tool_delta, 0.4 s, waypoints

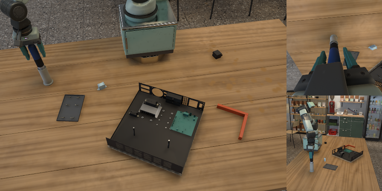R -491 712 844, 1 100 1, 97 -1 25, 58. Camera 892, -2 76 64, 100 2 0

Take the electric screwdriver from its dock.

R500500504501500500443
